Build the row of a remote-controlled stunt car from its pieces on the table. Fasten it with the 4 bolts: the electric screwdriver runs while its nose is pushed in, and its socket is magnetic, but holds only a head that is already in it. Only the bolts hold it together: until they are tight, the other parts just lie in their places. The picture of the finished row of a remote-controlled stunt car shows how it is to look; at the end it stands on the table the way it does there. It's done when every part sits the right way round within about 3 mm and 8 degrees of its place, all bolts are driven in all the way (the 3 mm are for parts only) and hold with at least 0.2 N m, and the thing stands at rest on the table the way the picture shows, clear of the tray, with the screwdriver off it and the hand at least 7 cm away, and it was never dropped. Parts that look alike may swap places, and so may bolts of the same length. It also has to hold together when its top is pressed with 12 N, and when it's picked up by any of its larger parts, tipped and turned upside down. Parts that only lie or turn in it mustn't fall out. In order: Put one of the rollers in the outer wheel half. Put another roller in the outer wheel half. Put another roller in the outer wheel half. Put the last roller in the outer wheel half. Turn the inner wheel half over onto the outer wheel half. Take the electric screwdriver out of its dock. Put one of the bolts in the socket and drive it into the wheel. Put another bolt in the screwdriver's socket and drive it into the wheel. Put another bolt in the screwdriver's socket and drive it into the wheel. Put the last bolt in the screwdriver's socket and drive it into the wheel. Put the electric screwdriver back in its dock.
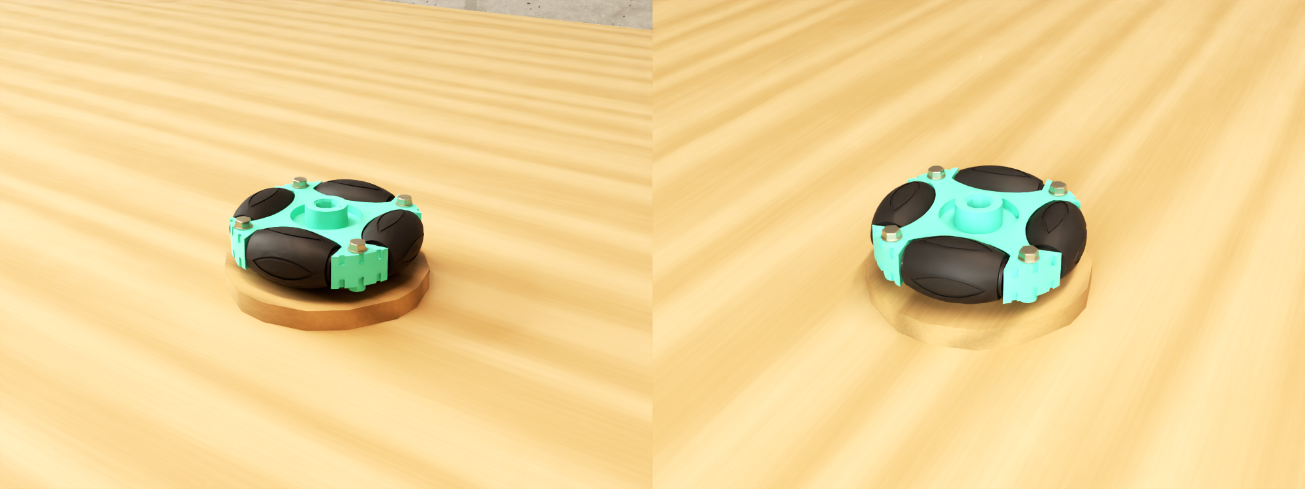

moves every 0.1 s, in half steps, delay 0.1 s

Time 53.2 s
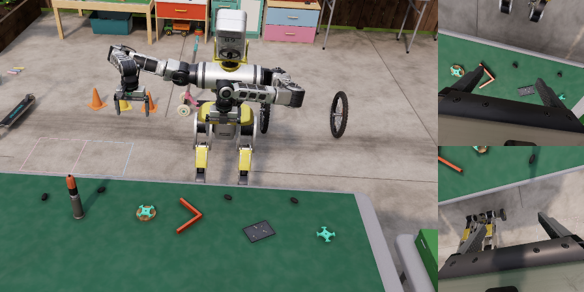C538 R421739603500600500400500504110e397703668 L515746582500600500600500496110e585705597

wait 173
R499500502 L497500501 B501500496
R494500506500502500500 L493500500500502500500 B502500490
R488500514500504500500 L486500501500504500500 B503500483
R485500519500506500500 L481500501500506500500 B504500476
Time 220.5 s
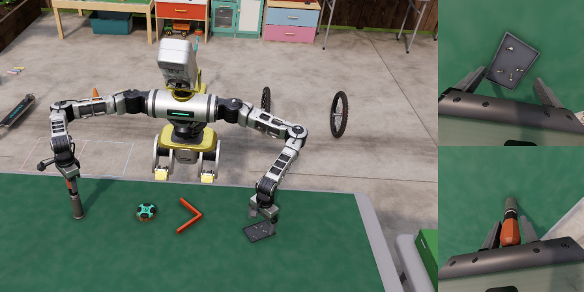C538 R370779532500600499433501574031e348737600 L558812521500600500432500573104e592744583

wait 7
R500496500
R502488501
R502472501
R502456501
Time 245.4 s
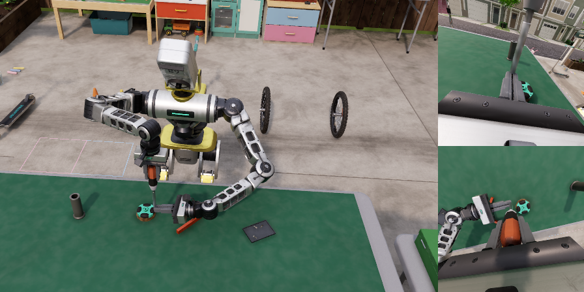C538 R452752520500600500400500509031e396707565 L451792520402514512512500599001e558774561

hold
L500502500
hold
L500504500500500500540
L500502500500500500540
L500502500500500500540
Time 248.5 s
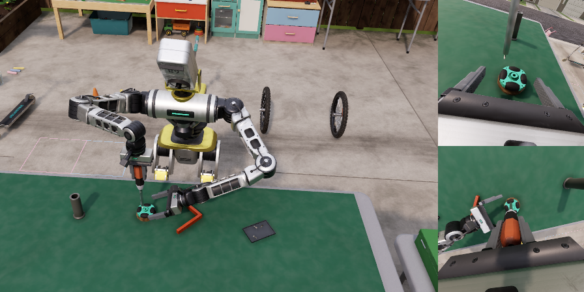C538 R437760529500600500400500509031e379711570 L444806534408540500500500600103e560763557

R482530508e481508510 L469534510501496494500
R491534504 L474536501
R497528501 L482534499
R498522499 L488526500
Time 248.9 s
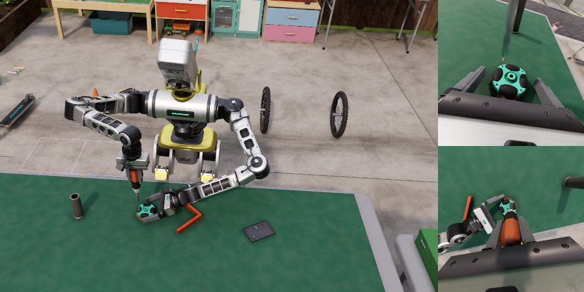C538 R433767530500600500400500509031e374714573 L438813536410544498497500600103e552760552

R501512498 L495516501
R502506501 L498508499
L501504498498500499500
R500498500
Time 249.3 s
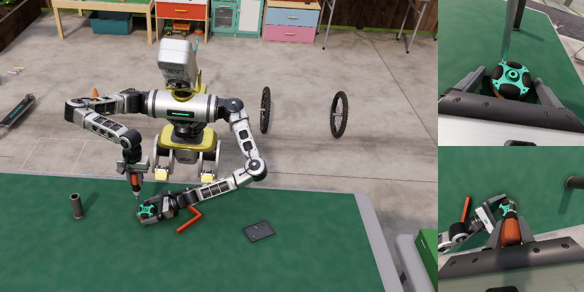C538 R433770530500600500400500509031e374716572 L437816536410544498497500600103e550764553

hold
L500500500
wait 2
L500500500500500500460
L500500500500500500460
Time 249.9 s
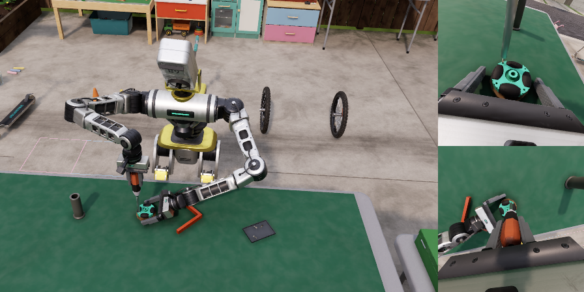C538 R433770530500600500400500509031e374716572 L437816536410544497497501600103e550764552

L500500500500500500460
L500500500500500500460
L500500500500500500490
L500500500500500500490
L500500500500500500490
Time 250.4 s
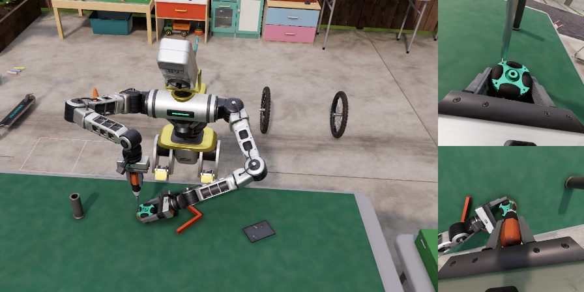C538 R433770530500600500400500509031e374716572 L437816536410544497497500600078e550764553

hold
hold
hold
hold
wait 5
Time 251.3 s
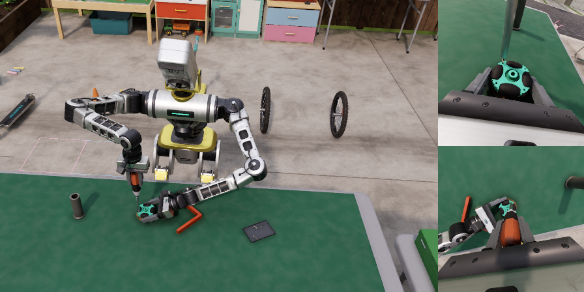C538 R433770530500600500400500509031e374716572 L437816536410544497497500600078e550764553

hold
hold
hold
hold
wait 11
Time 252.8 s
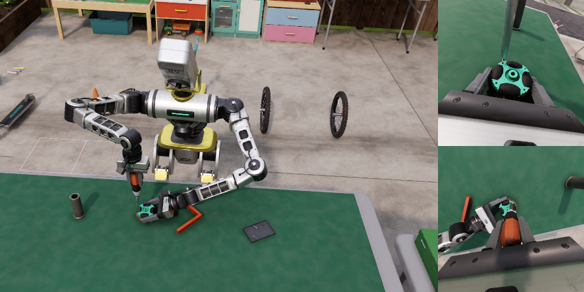C538 R433770530500600500400500509031e374716572 L437816536410544497497500600078e550764553

hold
hold
hold
hold
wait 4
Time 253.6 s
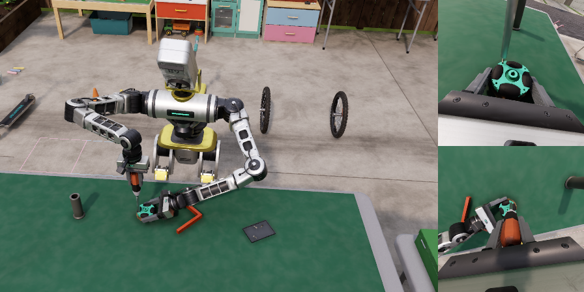C538 R433770530500600500400500509031e374716572 L437816536410544497497500600078e550764553

hold
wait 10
R500500500
R500502500
R500504500
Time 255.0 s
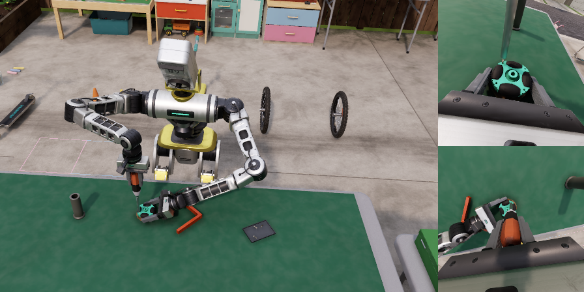C538 R433770530500600500400500509031e374716572 L437816536410544497497500600078e550764553

R499506502
R499506502
R500504500
R500502500
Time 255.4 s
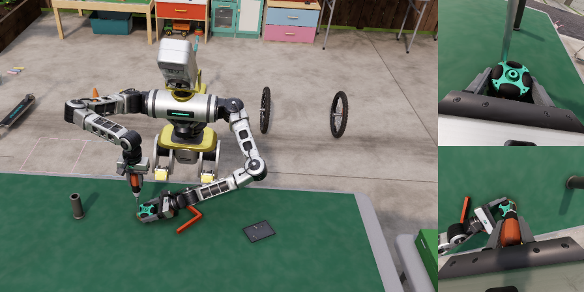C538 R433771530500600500400500509031e374716572 L437816536410544497497500600078e550764553

hold
R500500500
hold
hold
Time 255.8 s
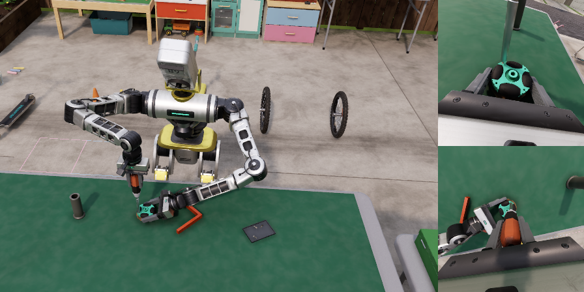C538 R433772530500600500400500509031e374717572 L437816536410544497497500600078e550764553

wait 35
R500502500
R499504502
R499504502
hold
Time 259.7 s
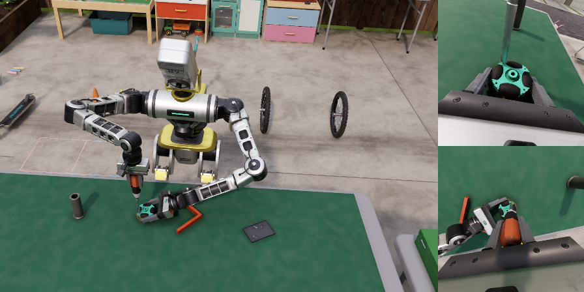C538 R433772530501600500400501509031e374717572 L437816536410544497497500600078e550764553

R500504500
hold
R500506500
R500508500
hold
